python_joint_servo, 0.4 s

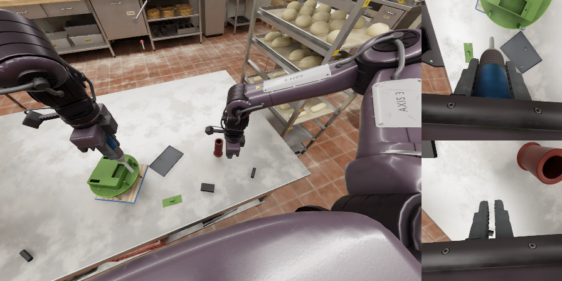R joints 107 44 -127 111 -62 3 -96, 434 -207 112, 0 0 -100, 94 -34 0, 7. L joints 134 35 -123 112 -73 30 64, 448 165 304, 0 1 -100, 99 -11 0, 34. Torso joints 734. Base. Head -18 53. Camera 127 -21 677, 57 -19 -80, -31 -95 0
right.servo_j([1.870, 0.764, -2.225, 1.937, -1.080, 0.046, -1.682])
right.gripper.move(0.007)
left.servo_j([2.337, 0.620, -2.139, 1.955, -1.274, 0.523, 1.119])
left.gripper.move(0.034)
torso.move(0.734)
base.move(0.000, 0.000, 0.000)
head.move(-0.316, 0.924)

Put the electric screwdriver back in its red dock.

right.servo_j([1.870, 0.758, -2.222, 1.940, -1.083, 0.045, -1.672])
right.gripper.move(0.009)
left.servo_j([2.342, 0.631, -2.142, 1.960, -1.277, 0.522, 1.112])
left.gripper.move(0.000)
base.move(0.004, -0.097, -0.065)
